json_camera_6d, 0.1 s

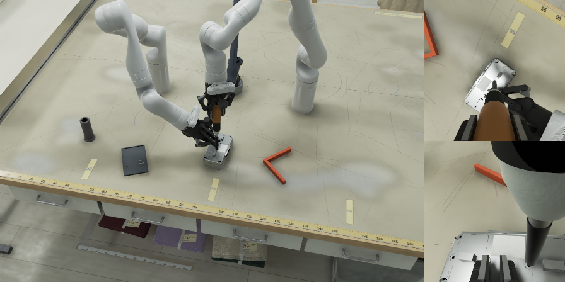R 9 -3 1747, 75 48 46, -20 83 -52, 12. L 16 -107 1586, 2 70 71, -96 21 -18, 36. Camera 1328, -1 -69 -72
{"right": {"position": [0.009, -0.003, 1.747], "rotation": [0.634, -0.298, -0.714, -0.202, 0.827, -0.524], "gripper": 0.012}, "left": {"position": [0.016, -0.107, 1.586], "rotation": [0.275, 0.679, -0.680, -0.961, 0.208, -0.181], "gripper": 0.036}}

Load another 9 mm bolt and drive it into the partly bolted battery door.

{"right": {"position": [0.008, 0.001, 1.757], "rotation": [0.641, -0.281, -0.714, -0.201, 0.836, -0.510], "gripper": 0.012}, "left": {"position": [0.016, -0.107, 1.586], "rotation": [0.275, 0.679, -0.681, -0.961, 0.208, -0.181], "gripper": 0.000}}
